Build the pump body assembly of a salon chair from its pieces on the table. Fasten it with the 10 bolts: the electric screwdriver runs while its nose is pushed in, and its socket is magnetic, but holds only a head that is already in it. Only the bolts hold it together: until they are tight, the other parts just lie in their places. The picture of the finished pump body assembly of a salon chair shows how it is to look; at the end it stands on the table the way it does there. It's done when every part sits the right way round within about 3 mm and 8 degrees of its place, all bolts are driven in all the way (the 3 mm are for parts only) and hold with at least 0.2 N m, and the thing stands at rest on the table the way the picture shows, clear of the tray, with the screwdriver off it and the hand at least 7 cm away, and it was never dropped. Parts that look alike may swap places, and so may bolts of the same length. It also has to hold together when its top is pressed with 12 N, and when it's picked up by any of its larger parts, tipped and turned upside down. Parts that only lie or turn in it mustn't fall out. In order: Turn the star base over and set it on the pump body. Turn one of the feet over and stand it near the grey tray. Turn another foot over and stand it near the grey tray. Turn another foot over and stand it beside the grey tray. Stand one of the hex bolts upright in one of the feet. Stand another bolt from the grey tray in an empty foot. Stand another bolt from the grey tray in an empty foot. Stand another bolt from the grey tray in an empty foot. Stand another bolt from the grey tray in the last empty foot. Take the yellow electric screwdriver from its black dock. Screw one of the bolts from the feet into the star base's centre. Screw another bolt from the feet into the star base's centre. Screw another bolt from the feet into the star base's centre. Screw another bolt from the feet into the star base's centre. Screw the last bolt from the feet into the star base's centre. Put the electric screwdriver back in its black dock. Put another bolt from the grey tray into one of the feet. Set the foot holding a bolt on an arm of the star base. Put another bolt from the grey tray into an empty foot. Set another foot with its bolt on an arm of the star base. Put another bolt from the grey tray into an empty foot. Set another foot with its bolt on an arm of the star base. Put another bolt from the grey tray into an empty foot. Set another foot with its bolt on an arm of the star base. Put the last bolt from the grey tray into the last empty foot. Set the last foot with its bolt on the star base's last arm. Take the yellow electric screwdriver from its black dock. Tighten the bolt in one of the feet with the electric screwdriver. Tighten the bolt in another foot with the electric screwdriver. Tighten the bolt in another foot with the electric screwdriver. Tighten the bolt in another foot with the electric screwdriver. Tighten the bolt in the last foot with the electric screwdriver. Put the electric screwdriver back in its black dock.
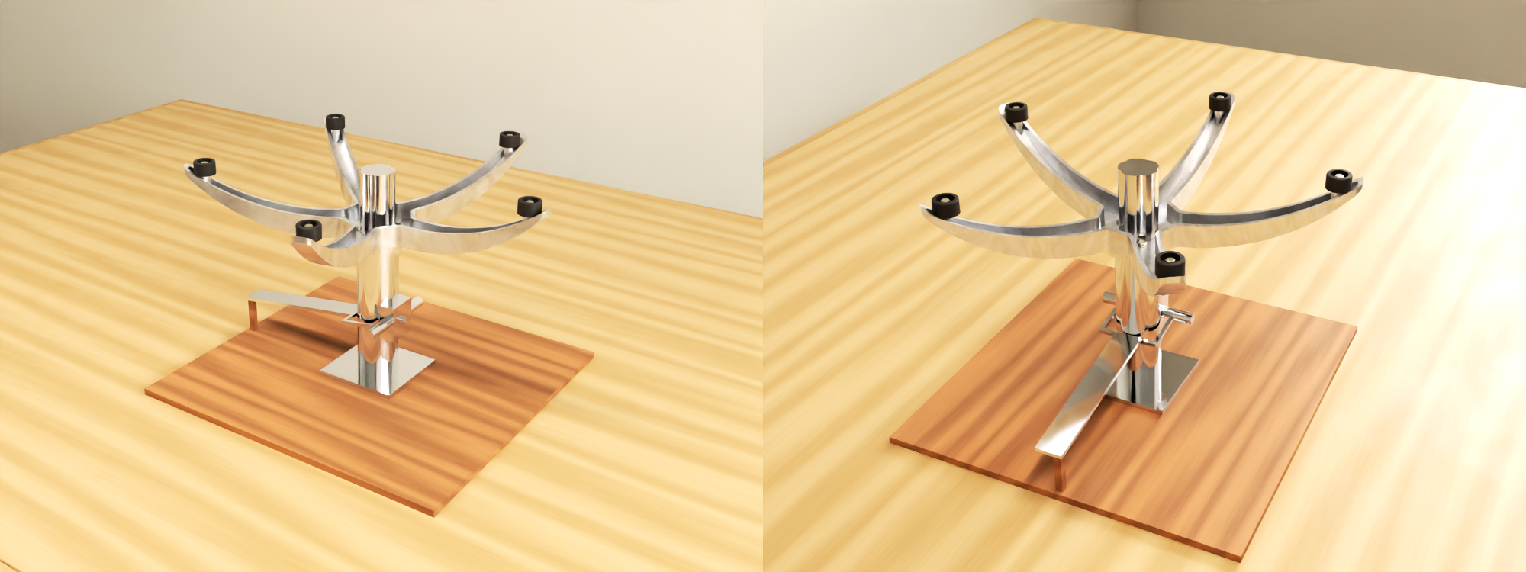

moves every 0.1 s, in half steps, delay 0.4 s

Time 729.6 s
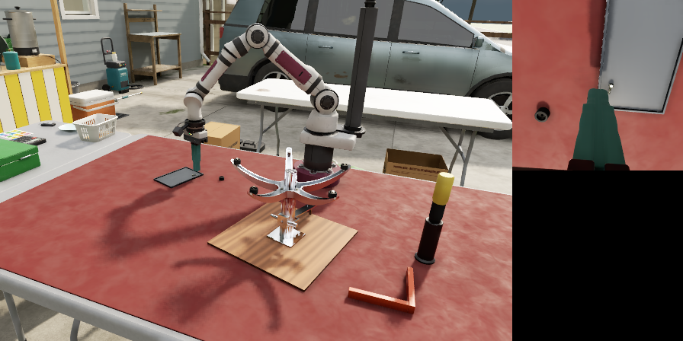C524 R452633547501600501423500564000

R498512500
R495506503
R492502508
R489500510
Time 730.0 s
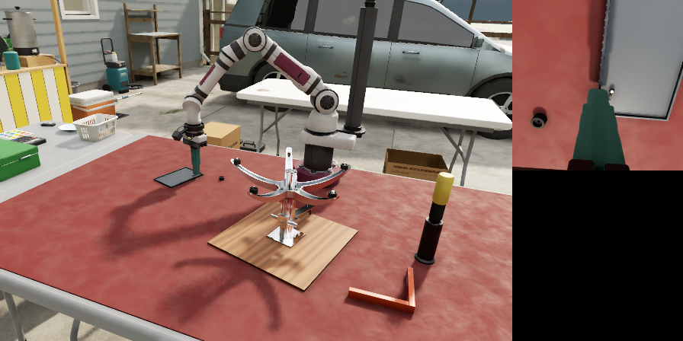C524 R452636547502600502423500564000

R487500511
R487500509
R487500509
R492500506
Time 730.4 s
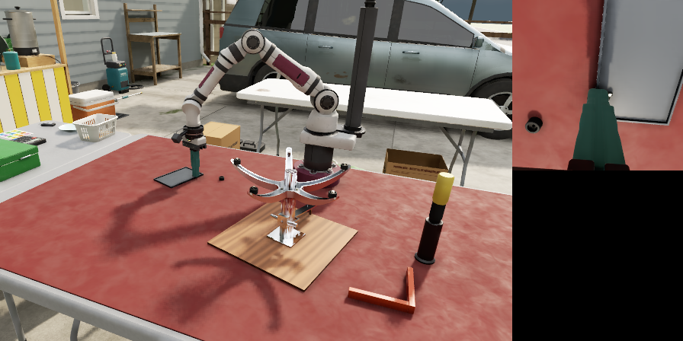C524 R451638548502600502423500564000

R495500505
hold
hold
hold
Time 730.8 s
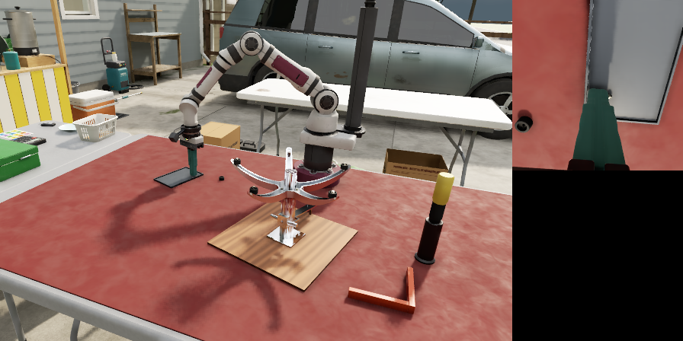C524 R448638550502600502423500564000

hold
hold
hold
hold
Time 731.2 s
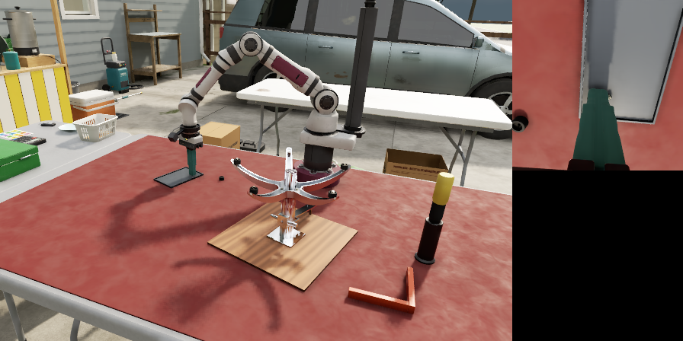C524 R447638550502600502423500564000

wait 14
R500498500
R500488500
R498474500500498500514
R495460495500492500511
R490450489500482500535
R485452484500472500500
R483456479500466500540
R483460479500462500539
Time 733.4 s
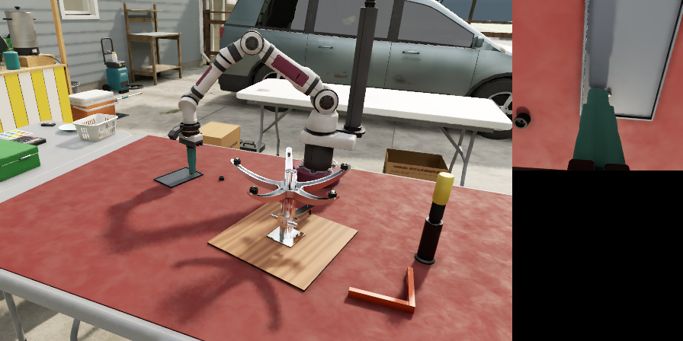C524 R447636550501600502422500563000

R483460479500462500540
R483460479500462500530
R483460479500462500500
R482460481500462500500
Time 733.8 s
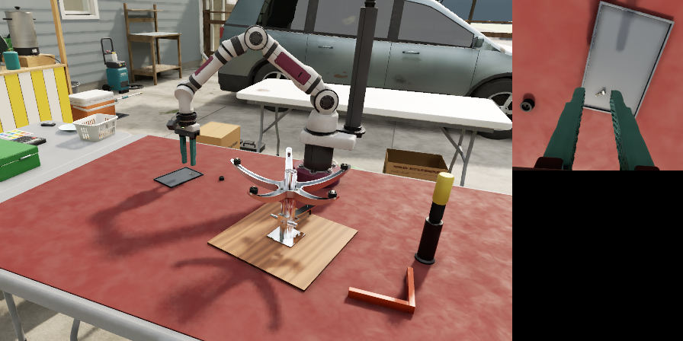C524 R445626547501600502413500549035

R482460481500464500500
R484462482498468500500
R486466482498472500500
R487476484500482500500
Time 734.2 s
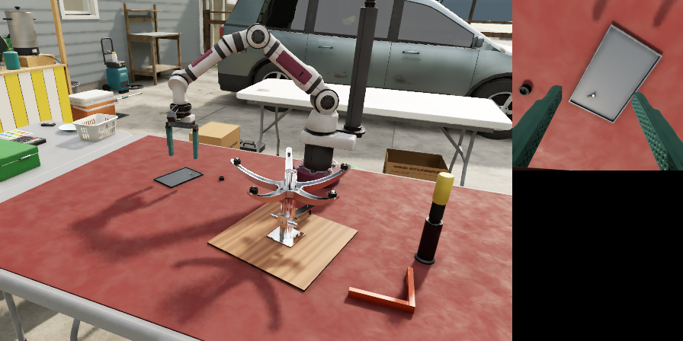C524 R441618543500600502403500523080

R489490487
R493508494500498500500
R499516498
hold
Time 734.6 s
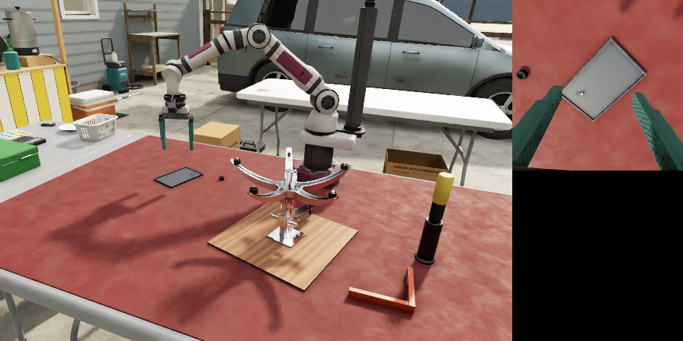C524 R438611540500600502400500502080

R500504500
hold
hold
hold
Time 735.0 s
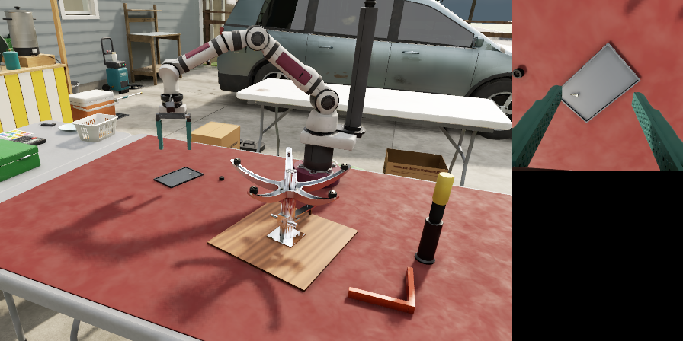C524 R436610538500600502400500495080

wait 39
R500492500
R500482500
R503480503500502498500
R506486508500506498490
R509500513502516499500
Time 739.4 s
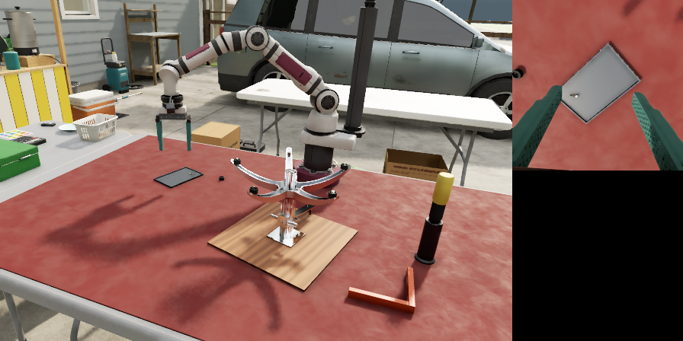C524 R436611538500600502400500496080

R511514515502528499485
R513520514503534497500
R511520513503538497489
R509520513503540497500
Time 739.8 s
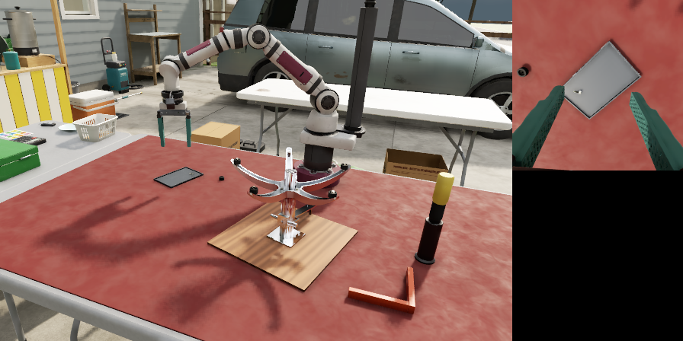C524 R437607539500600502400500499070

R509518513503540497490
R510518511503540497500
R510518511505540497489
R510520511505540497500
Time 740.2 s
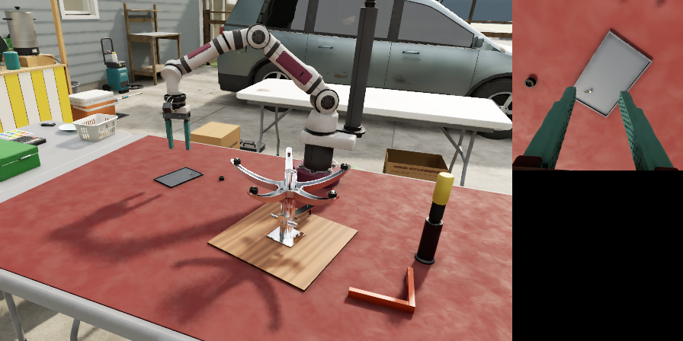C524 R440611542503600504403502523048

R509518513503540497489
R511518513502540499500
R511518513504540499494
R509518513505540497500
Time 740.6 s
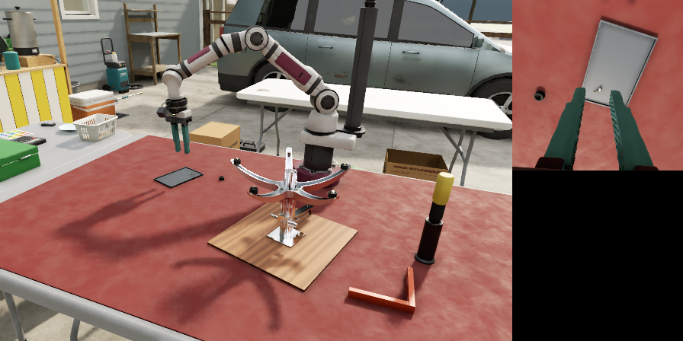C524 R442615544507600505414503550027

R509518513503540497500
R511518513503540497500
R512518511503540497500
R509518513503540497500
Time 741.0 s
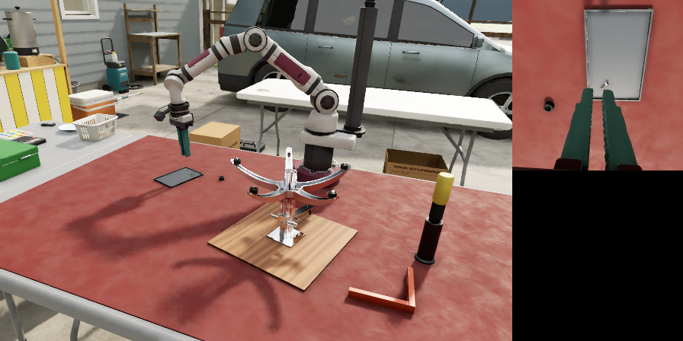C524 R444619546510599505432503573010

R509518513503540497500
R511518513505540497500
R511518513505538497500
R509526513502536499500
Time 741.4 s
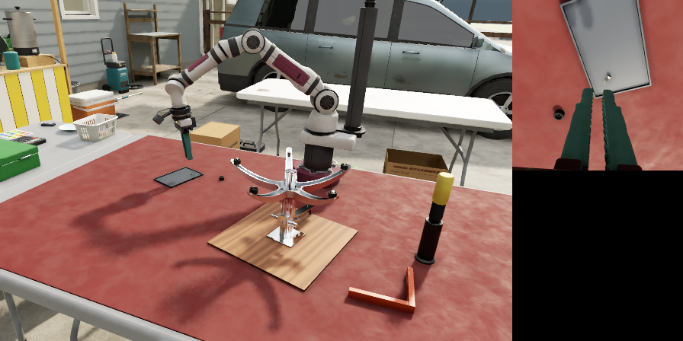C524 R445622548513599504452503588010

R508536510502530499500
R506538508502520499500
R503532503
R500522500
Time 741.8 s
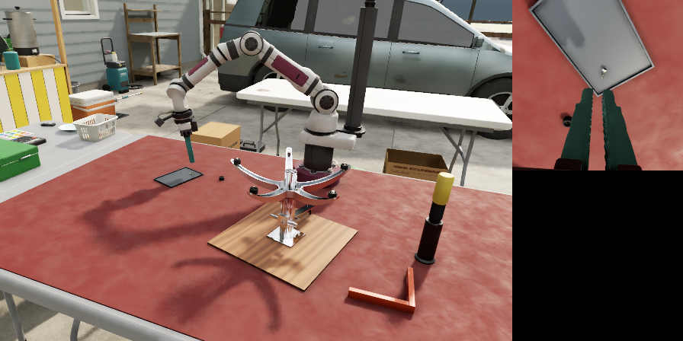C524 R447626550516599502479501598010

hold
hold
hold
hold
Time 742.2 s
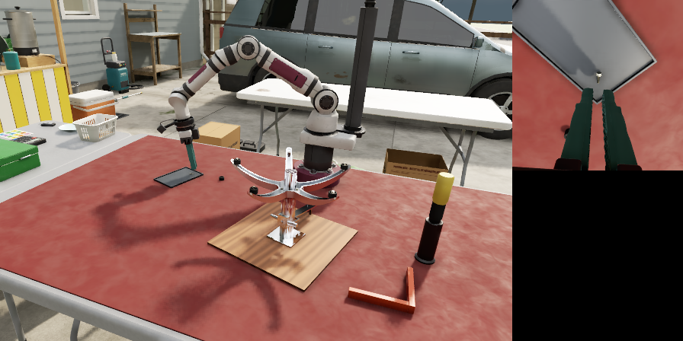C524 R448634552518598501495500600010

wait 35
R496502501500502500500
R490504499500506500500
R484506500500508500500
R477510500500510500500
R479514501500508500500
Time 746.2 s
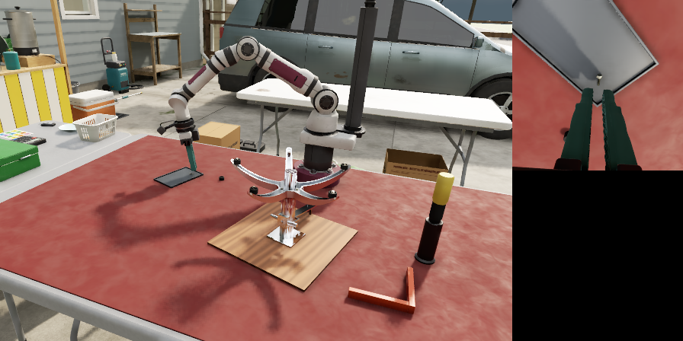C524 R448634552518598501494500600010

R488516499
R494516499
R498512500
R500508500
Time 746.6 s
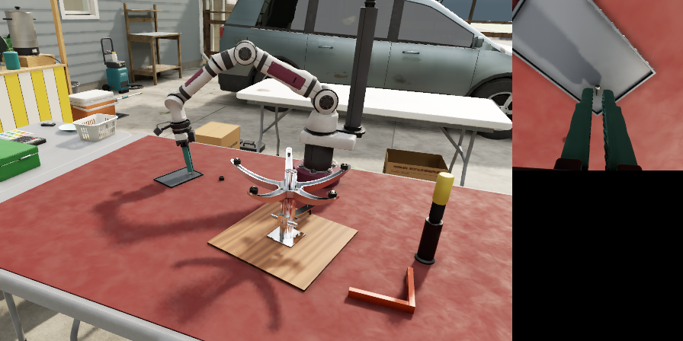C524 R444636552518598500500500600010

R500506500
R500504500
R500502500
hold
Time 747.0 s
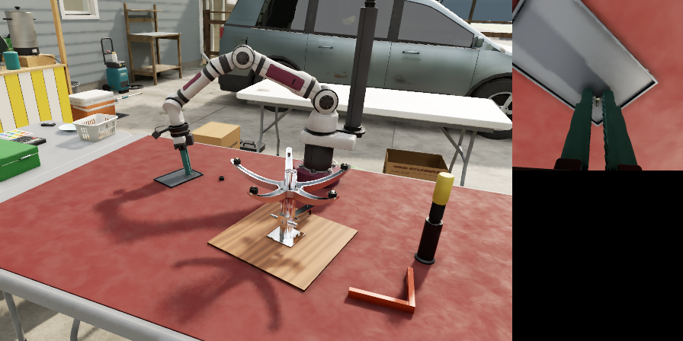C524 R443639552518598500501500600010

R500504500500500500490
hold
hold
hold
hold
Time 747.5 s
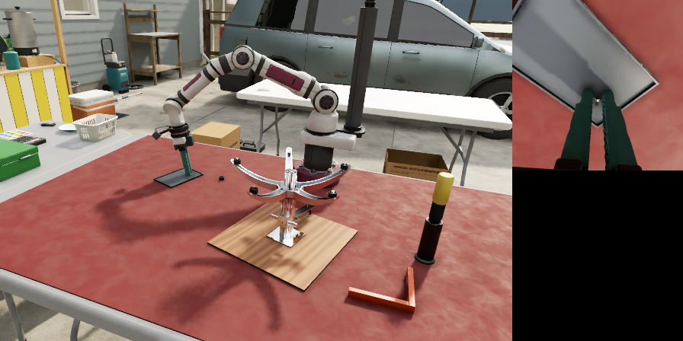C524 R443639552518598500501500600010

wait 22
R500502500
R500494500
R500484500500500502500
R503474497495494505500
R506470493487486511500
R508474492482480516500
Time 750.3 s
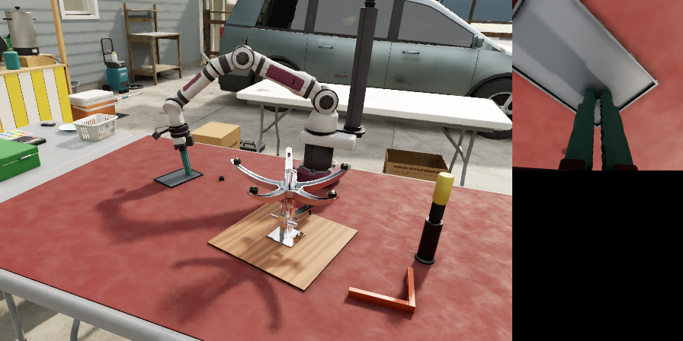C524 R443639552518598500501500600006

R510482492479476517500
R513490491477474517500
R513494491477474519500
R513494491477474519500
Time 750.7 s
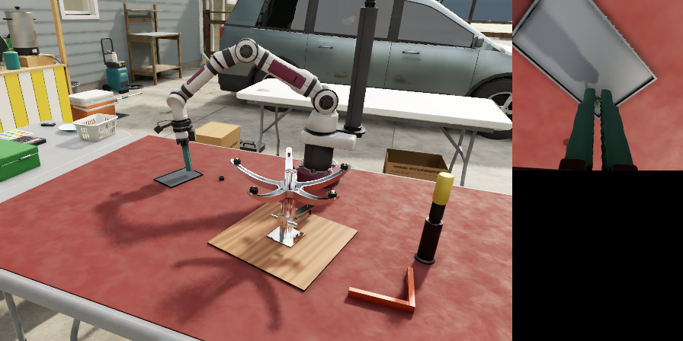C524 R444634551512599495495505600006

R512494493479474519500
R513494491479474519500
R513496491477474519500
R512494493477474519500
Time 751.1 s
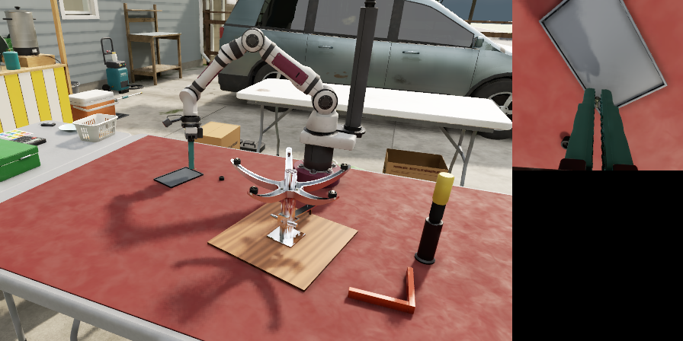C524 R447632549501598481475519595006

R512494493477474519500
R514494493477472519500
R514496493477472519500
R514494493479474519500
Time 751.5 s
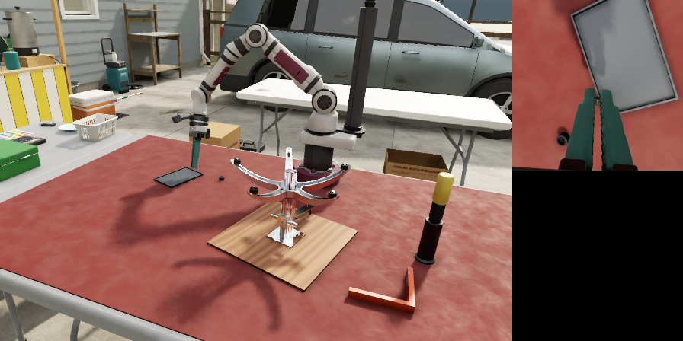C524 R449631548493594467458527586006

R512494493479474519500
R514494493477474519500
R514494493476472521500
R514494493476474521500
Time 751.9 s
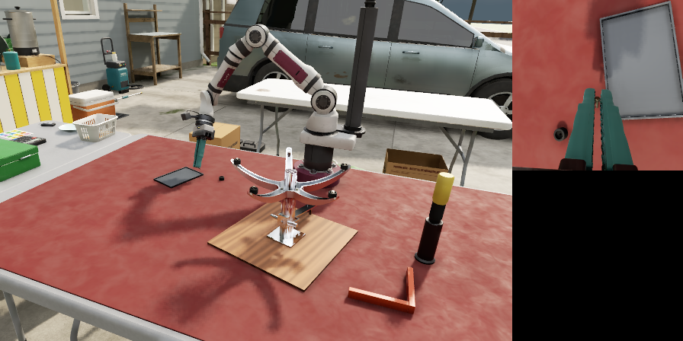C524 R452630546488585448436533570006

R514494495479474519500
R516494496479474519500
R516494496477474519500
R514494495477474519500
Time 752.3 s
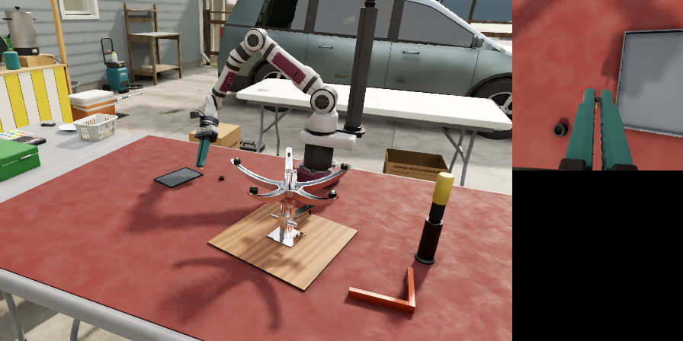C524 R455628545487573433420532551006

R514494495477472519500
R514496495479474519500
R516496496479474519500
R516496496476474521500
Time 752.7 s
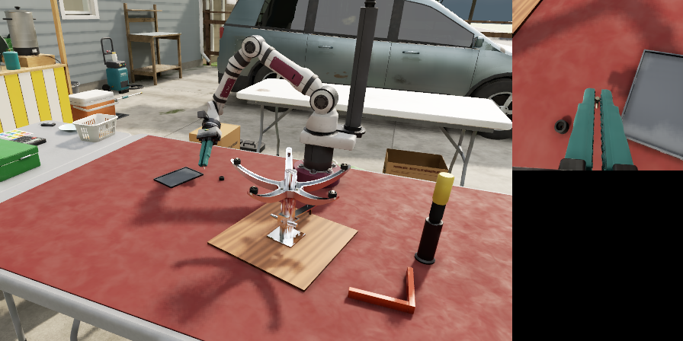C524 R458627544491560421409527530006

R515498498476474521500
R513508497479478517500
R513520497482480514500
R509526498489486510500
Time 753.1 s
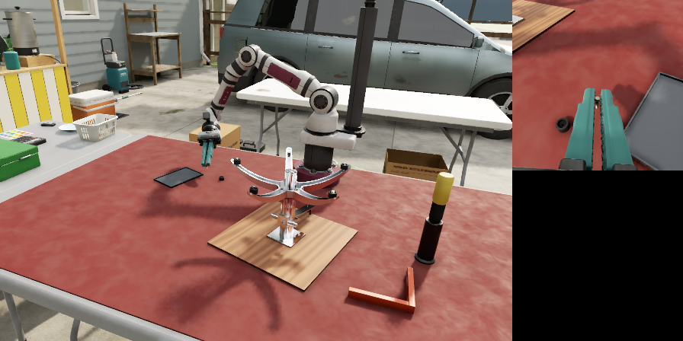C524 R461626544500546411402516509006

R502526499
R500518498
R500508500
hold
